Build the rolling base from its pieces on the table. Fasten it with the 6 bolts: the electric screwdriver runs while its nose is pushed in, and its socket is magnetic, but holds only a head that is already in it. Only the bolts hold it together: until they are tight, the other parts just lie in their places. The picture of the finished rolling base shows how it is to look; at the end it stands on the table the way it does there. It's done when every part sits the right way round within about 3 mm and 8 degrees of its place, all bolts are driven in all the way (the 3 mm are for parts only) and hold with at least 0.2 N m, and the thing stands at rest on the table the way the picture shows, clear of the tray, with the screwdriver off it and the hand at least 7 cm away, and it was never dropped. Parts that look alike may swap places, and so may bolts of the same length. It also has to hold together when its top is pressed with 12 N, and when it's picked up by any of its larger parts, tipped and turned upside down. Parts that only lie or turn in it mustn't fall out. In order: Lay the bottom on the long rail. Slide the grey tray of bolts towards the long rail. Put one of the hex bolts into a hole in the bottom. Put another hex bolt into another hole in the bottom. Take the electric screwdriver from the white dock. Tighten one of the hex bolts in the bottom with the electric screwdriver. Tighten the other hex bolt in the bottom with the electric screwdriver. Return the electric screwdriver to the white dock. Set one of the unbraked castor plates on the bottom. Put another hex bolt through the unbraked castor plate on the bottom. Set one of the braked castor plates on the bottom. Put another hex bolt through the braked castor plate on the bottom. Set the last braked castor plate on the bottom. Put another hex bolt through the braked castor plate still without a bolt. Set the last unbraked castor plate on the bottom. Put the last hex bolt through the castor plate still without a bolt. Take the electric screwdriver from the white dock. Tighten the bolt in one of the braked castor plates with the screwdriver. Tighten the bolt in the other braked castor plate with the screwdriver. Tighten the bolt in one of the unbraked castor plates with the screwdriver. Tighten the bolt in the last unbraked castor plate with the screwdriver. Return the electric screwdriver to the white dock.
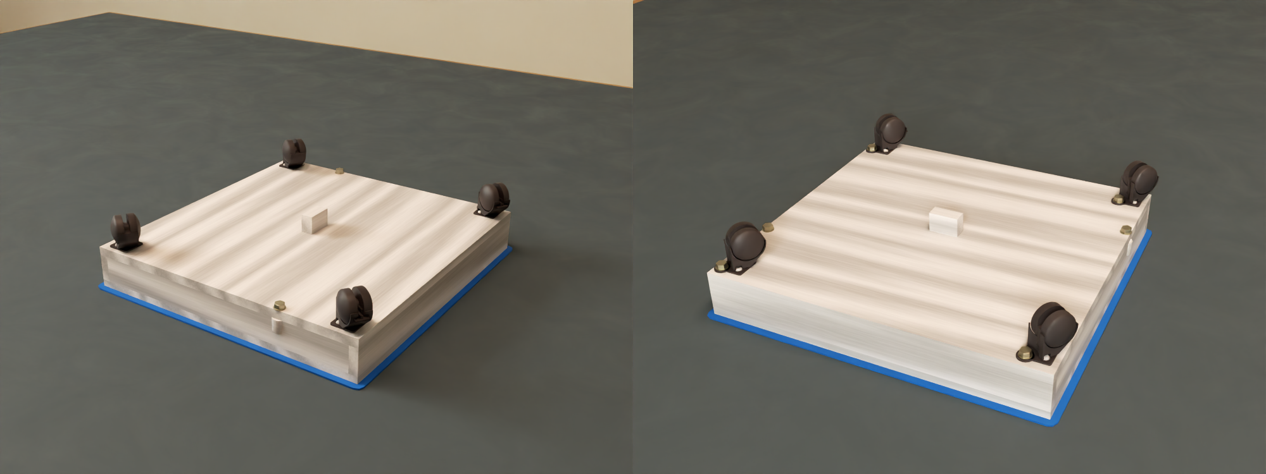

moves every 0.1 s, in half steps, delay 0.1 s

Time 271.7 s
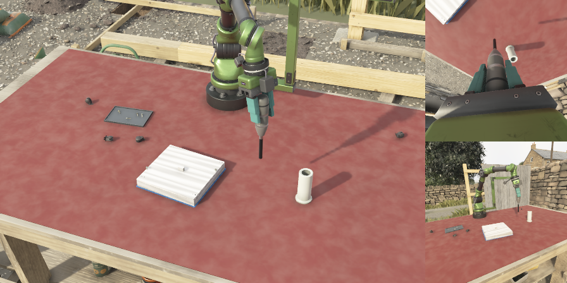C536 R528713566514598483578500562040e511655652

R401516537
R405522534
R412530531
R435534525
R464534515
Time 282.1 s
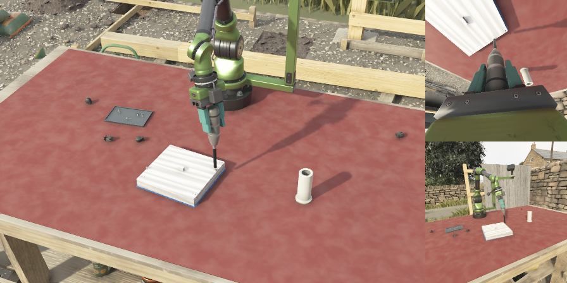C536 R498731581515596476578503562040e502649666

hold
R500500500498500500500
hold
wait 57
R500500502
hold
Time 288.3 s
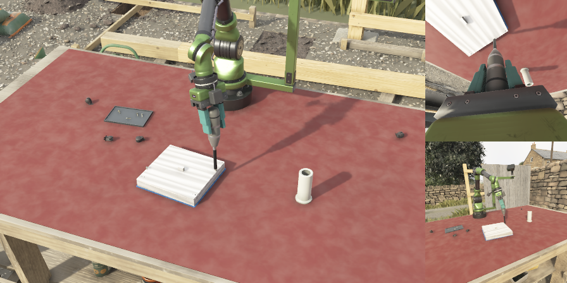C536 R498732581515596476578504562040e502649666

R500502500500502500500
R500502498500514498500
R498500498502528498500
R498500500502534498500
R498498500500536498500
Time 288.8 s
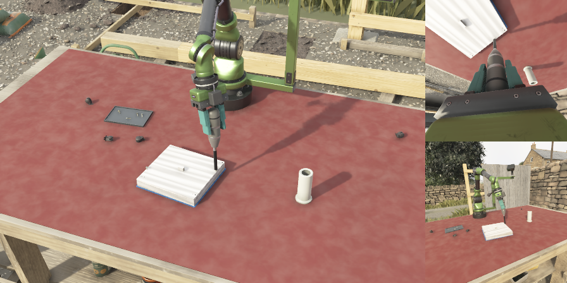C536 R498733581513596475585503553040e503649666

R498498500502536498500
R498498498502536498500
R498498500502536498500
R498500500502536498500
R498500500502536498500
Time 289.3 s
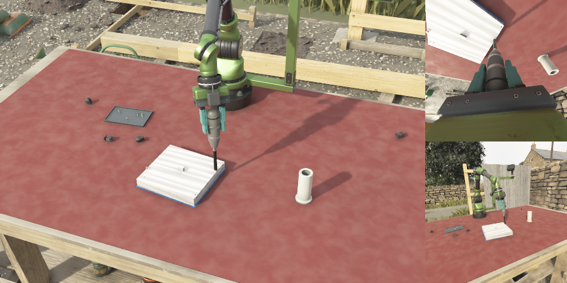C536 R498733580506596472598500521040e505648668

R498498500502534498500
R498498502502534498500
R498500502500534498500
R498500500500522498500
R500498500502508500500
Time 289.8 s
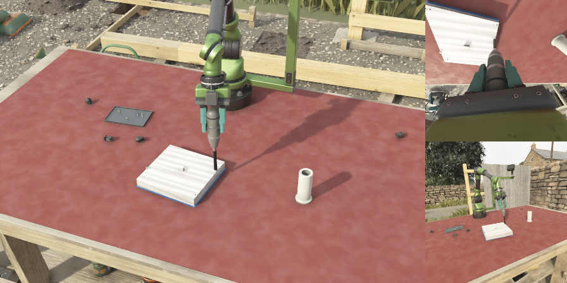C536 R497733581499596471599497487040e507648668

hold
hold
hold
hold
hold
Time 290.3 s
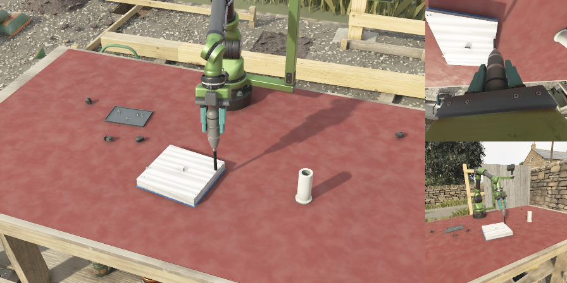C536 R497733581498596472599497483040e507648668

hold
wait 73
R500498498502500500500
R500498492506500501500
R504498487511500502500
R504498487511500504500
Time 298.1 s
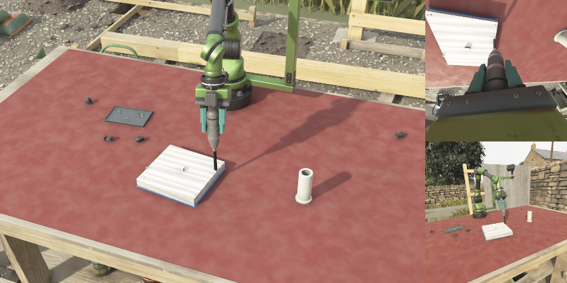C536 R497733580498597474599497484040e507648666

R502498491507500503500
hold
R500500500
R500502500
hold
